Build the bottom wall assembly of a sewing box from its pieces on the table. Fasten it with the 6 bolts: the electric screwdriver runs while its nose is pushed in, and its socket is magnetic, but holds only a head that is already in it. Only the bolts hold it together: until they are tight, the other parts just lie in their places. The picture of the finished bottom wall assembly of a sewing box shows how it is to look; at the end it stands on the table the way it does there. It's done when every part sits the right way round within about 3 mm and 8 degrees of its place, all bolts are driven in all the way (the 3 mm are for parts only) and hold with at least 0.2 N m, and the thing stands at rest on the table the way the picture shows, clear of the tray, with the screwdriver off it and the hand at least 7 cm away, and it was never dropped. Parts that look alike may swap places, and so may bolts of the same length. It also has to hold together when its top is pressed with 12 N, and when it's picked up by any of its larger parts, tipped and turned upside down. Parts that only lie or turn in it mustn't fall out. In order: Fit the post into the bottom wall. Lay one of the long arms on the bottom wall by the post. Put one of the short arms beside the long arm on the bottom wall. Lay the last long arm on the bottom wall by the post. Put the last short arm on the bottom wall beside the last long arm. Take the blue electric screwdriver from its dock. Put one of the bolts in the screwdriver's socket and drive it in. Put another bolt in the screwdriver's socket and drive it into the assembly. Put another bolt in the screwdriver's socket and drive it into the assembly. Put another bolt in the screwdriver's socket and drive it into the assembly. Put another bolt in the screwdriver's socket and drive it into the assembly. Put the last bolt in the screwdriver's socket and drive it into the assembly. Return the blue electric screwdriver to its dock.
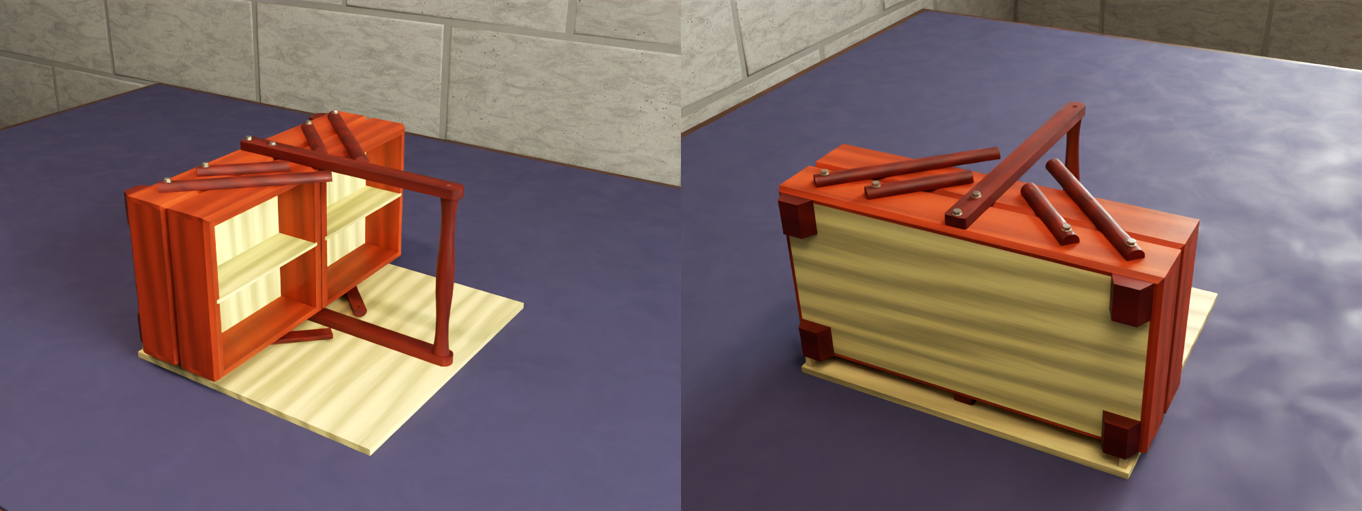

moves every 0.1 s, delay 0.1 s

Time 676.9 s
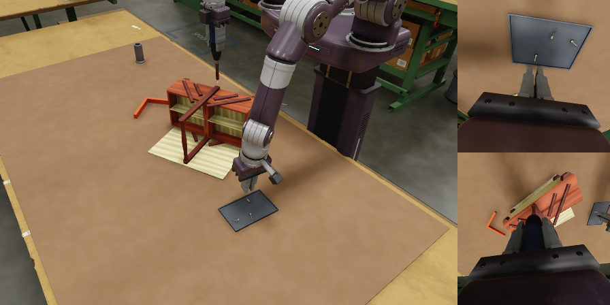C540 R490619525501600500562500422034e516502547 L514687435492598516412501452008e541567445

hold
hold
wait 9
R501499501
R501501501500499501500
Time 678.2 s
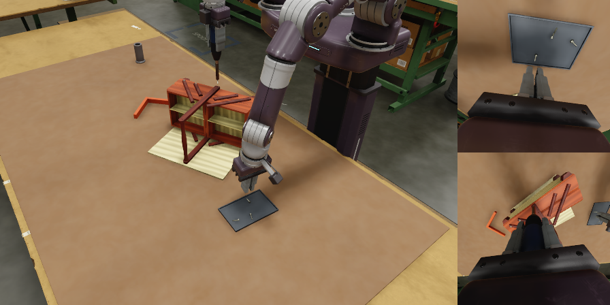C540 R490619525501600500562500422034e516502547 L514687435492598516412501452008e541567445

R501502501
R502503501
R501503501
R501503501
